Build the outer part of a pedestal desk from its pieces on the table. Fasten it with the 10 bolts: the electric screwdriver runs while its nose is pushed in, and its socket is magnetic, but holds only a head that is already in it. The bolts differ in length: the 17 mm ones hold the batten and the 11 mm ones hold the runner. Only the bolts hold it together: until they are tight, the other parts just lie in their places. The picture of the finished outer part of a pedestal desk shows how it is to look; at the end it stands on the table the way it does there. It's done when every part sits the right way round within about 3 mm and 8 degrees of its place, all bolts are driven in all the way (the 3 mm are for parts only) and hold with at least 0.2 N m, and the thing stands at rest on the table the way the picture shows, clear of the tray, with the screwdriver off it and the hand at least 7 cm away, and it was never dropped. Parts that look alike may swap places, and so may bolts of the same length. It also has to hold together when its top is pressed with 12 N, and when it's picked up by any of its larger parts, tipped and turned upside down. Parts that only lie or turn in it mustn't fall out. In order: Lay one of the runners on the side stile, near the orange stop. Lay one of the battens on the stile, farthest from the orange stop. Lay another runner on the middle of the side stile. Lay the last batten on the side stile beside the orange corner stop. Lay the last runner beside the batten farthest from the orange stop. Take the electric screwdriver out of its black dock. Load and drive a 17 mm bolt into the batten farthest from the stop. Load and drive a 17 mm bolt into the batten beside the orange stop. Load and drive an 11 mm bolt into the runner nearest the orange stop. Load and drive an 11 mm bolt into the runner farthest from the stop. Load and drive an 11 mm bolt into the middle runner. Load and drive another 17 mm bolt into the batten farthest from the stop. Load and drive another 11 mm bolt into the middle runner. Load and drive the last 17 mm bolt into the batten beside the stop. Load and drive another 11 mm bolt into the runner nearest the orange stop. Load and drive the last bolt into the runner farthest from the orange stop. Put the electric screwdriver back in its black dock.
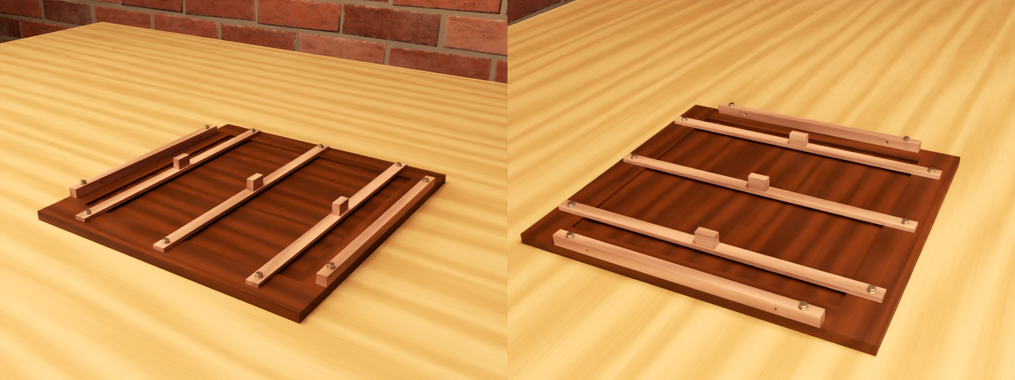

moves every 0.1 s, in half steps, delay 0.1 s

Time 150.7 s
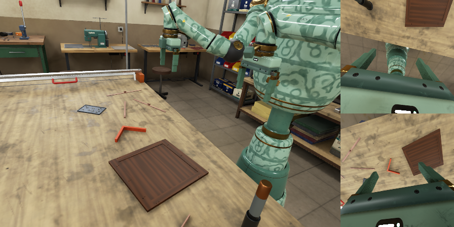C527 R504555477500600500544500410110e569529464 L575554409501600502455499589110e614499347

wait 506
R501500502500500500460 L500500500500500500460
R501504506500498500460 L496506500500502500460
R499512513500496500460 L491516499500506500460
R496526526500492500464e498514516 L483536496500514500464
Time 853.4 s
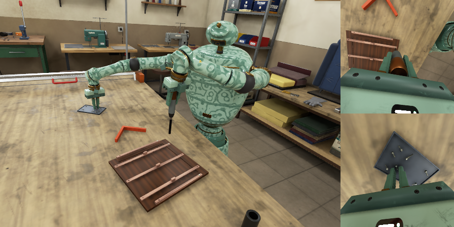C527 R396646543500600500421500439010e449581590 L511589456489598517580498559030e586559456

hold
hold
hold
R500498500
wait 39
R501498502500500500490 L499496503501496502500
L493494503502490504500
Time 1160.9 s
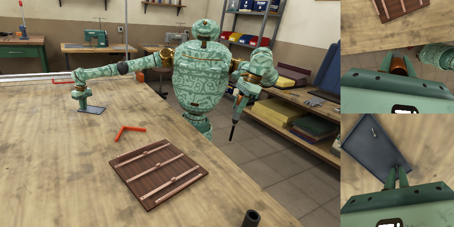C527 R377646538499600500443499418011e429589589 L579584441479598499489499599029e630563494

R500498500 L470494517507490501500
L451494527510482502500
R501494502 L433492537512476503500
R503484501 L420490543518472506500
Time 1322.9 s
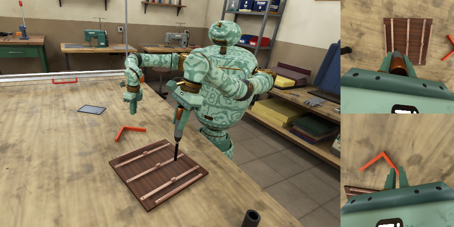C527 R459625494500600500543500590010e454568565 L515584400481598493455498589030e579562442

R417510544
R416512547
R416512549
R419514550
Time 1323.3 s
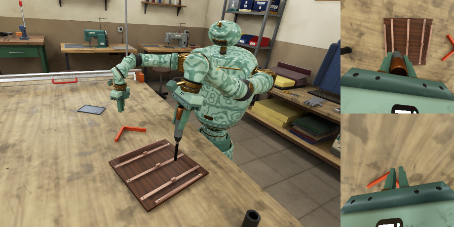C527 R441628504501600500543500590010e453570575 L515584400481598493455498589030e579562442

R420512551
R422512551
R421514549
R418516548
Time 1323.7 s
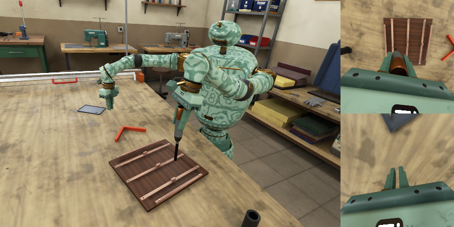C527 R423631515501600500543500590010e454572580 L515584400481598493455498589030e579562442

R416514549499502503500
R422514551e499502492
R431518547
R443520535
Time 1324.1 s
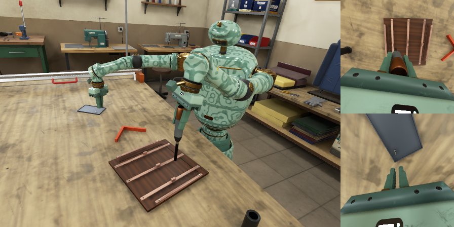C527 R405635526501600500544500590010e454573580 L515584400481598493455498589030e579562442

R457526522
R471524513
R486520504
R497512499
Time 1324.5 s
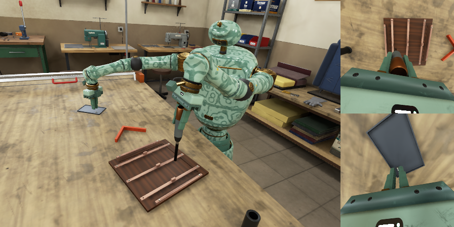C527 R396640530500600500544500590010e454576575 L515584400481598493455498589030e579562442

R502504499
R502500499500500500500
hold
hold
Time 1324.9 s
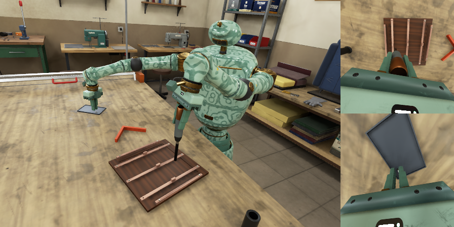C527 R396642530500600500544500590010e454577574 L515584400481598493455498589030e579562442

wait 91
R503502501
R503504503
R503506503
R503508501
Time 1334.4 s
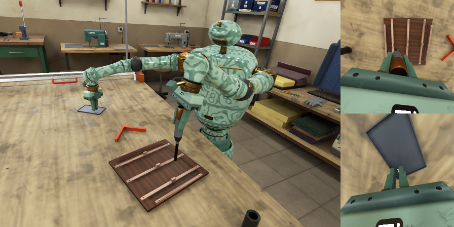C527 R396642530500600500544500590010e454577574 L515584400481598493455498589030e579562442

R503506501
R503506501
R501506502
R501506502
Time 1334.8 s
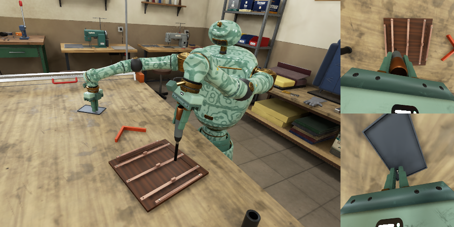C527 R397644530500600500544500590010e454578575 L515584400481598493455498589030e579562442

R503506501
R503506501
hold
R500500500
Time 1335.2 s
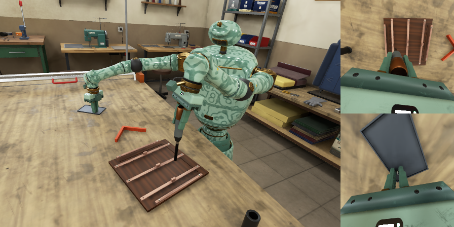C527 R397646530500600500544500590010e454578574 L515584400481598493455498589030e579562442

hold
hold
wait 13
R501498502500500500497
R501498502500500500504
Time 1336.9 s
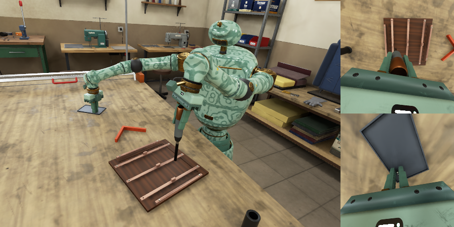C527 R397646530500600500544500590010e454578574 L515584400481598493455498589030e579562442

hold
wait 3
R501498502
R501498508
R502498514
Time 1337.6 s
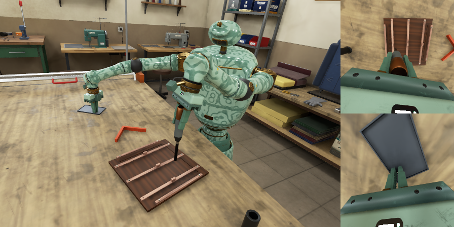C527 R397646530500600500544500590007e454578574 L515584400481598493455498589030e579562442

R502498514
R500498511
hold
R501498502500500500515
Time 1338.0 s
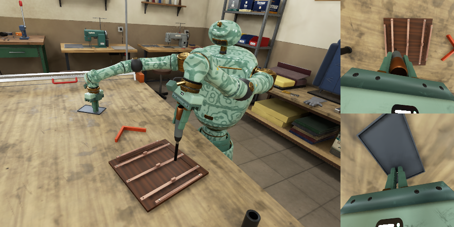C527 R397646533500600500544500590007e454578576 L515584400481598493455498589030e579562442

R501498502500500500504
hold
hold
R502500499
R507500497
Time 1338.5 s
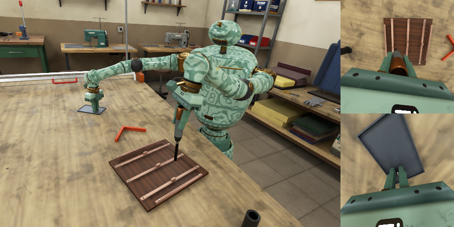C527 R397646533500600500544500590011e454578576 L515584400481598493455498589030e579562442

R513500495
R517500495
R519500494
R514500496
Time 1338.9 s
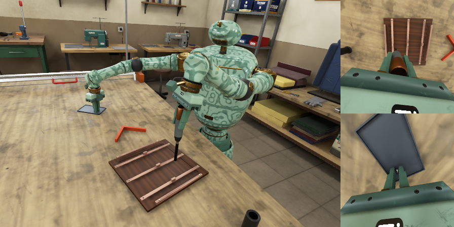C527 R399646532500600500544500590011e454578578 L515584400481598493455498589030e579562442

R508500499
hold
hold
R503500501
hold
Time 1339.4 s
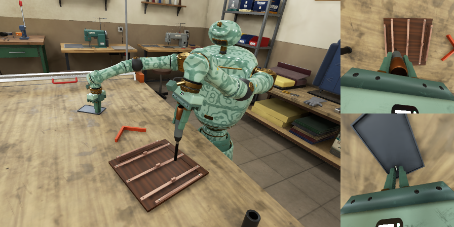C527 R401646531500600500544500590011e455578579 L515584400481598493455498589030e579562442

hold
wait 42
R503500501500500500489 L501496506498502501500
L497492512
L491490525501504502500
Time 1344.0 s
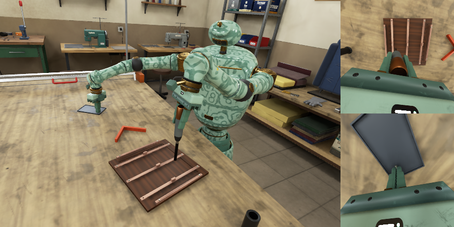C527 R401646531500600500544500590002e455578579 L515584401481598492456499590030e580563442

L485484547502508504500
R500494500 L478480566501512506500
R501484502 L474474576501514508500e506506493
R508474494496496502500 L471470584503516507500e509488492
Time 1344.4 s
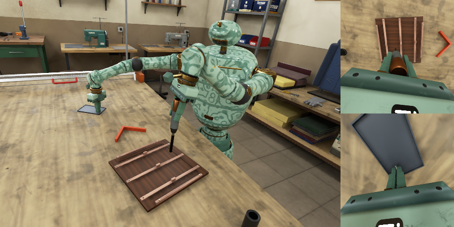C527 R401645531500600500544500590002e455578579 L510581412476597494462497592030e579567443

R523466482490484502500 L471468586505516507500e505478496
R539466464483472501500e503482533 L470468587505516507500
R555474446475462502500 L472470582503516507500
R568480434472456505500 L472476577503516507500
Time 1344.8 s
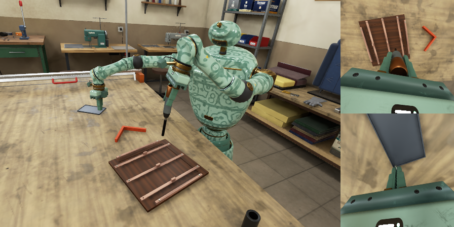C527 R407639525499600491530509595002e455575585 L504575430471596499473493596030e579564442

R575482431469452509500 L474480572502514506500
R577484430468452511500 L477488560502510506500
R573486432469454515500 L483500542502506504500
R573486432470456517500 L489510524501504502500
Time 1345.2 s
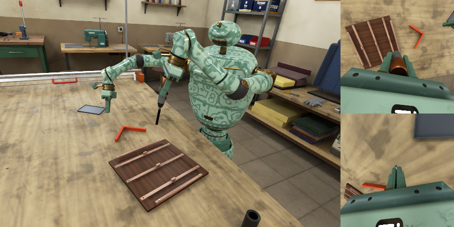C527 R423635510499595469494531595002e456575592 L498572444467594503483491598030e576563445

R576484433469456520500 L494512511
R577484435470456521500 L500508504
R575486436472458525500 L503502501
R574488434470460528500e500506496
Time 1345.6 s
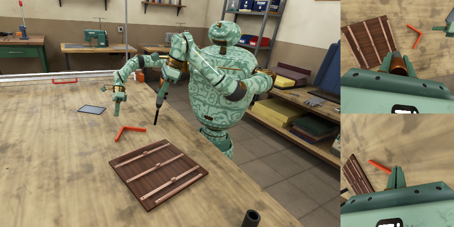C527 R440632496498586448459546578002e457576595 L497575446467594504484490598030e575565446

R574486434469462529500
R575484436470462532500
R574486434469464535500
R571484433469466535500
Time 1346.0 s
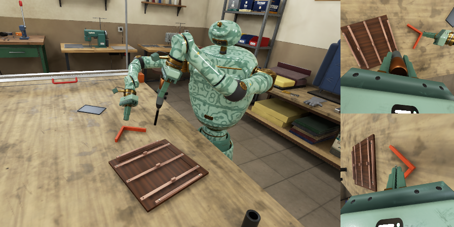C527 R456629482497572431428547552002e457578593 L497575446467594504484490598030e575565447

R572482435470468537500
R572482435472472540500
R574482434470474541500
R572482435472476540500
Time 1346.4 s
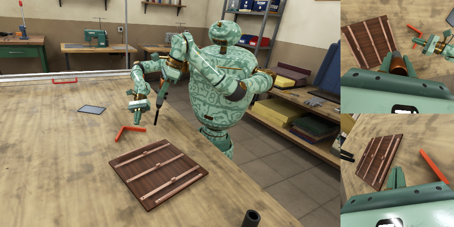C527 R472626467497554416408531523002e457586585 L497575446467594504484491598030e575565447

R569484442472480542500
R561488450475484539500
R554490458477486534500
R545492463482490529500
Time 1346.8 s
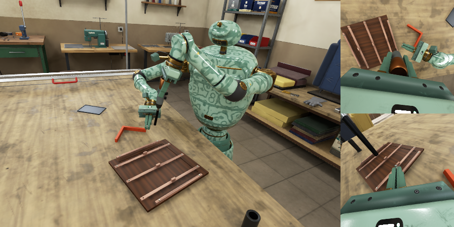C527 R486623455497536407400505505002e460598575 L497575446467594504484490598030e575565446

R538492471486492523500
R528492479490494517500
R519494488491498510500
R511496495495498504500
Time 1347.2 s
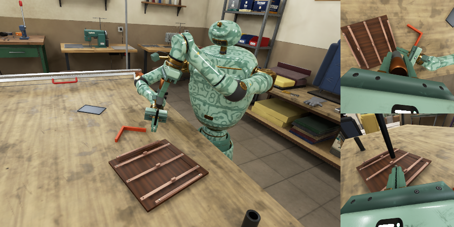C527 R494622449497526404401489500002e463605568 L497575446467594504484490598030e575565446

R504498500499500503500
hold
R503498501500500500500
hold
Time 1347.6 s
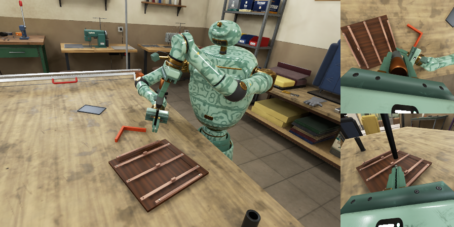C527 R494622449497525403401488500002e464607567 L497575446467594504484490598030e575565446

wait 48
L503498501
L503506501
L503514503
L506514504
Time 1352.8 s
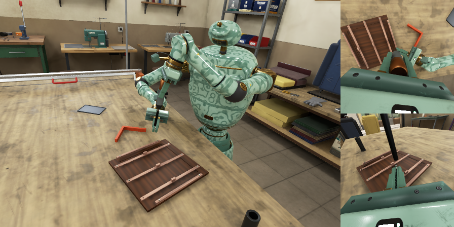C527 R495622449497525403401488500002e464607567 L497576446467594504484491598030e575566446

L506512504
L505508502
L504504498
L499504498
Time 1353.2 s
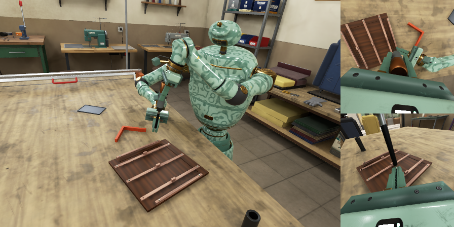C527 R495622449497525403401488500002e464607567 L498579446467594504484491598030e576569445

L494504501
R500496500 L501504502
L510504502
L505502502
